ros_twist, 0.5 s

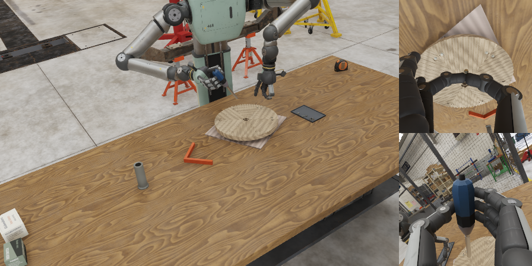R 565 -156 1063, 86 49 14, 49 -72 -49, 25, tips 0 -23 145, 23 20 147, 0 19 146, -23 19 146. L 526 85 880, 8 -13 -99, 100 3 8, 0, tips 0 8 128, 23 -78 145, 0 -6 131, -23 -78 145. Base. Camera 2112 -591 1801, -83 17 -53, 27 96 -11

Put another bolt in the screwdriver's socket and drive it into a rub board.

right_twist: {linear: {x: 0.000, y: 0.000, z: 0.000}, angular: {x: 0.00, y: 0.00, z: 0.00}}
right_gripper: {position: 0.010}
right_thumb: {thumb_x: 0.000, thumb_y: 0.000, thumb_z: 0.000}
right_index: {index_x: 0.000, index_y: 0.000, index_z: 0.000}
right_middle: {middle_x: 0.000, middle_y: 0.000, middle_z: 0.000}
right_ring: {ring_x: 0.000, ring_y: 0.000, ring_z: 0.000}
left_twist: {linear: {x: 0.009, y: 0.027, z: 0.002}, angular: {x: -0.49, y: 0.30, z: 1.52}}
left_gripper: {position: 0.000}
left_thumb: {thumb_x: 0.000, thumb_y: 0.000, thumb_z: 0.000}
left_index: {index_x: 0.000, index_y: 0.000, index_z: 0.000}
left_middle: {middle_x: 0.000, middle_y: 0.000, middle_z: 0.000}
left_ring: {ring_x: 0.000, ring_y: 0.000, ring_z: 0.000}
cmd_vel: {linear: {x: 0.000, y: 0.000}, angular: {z: 0.000}}
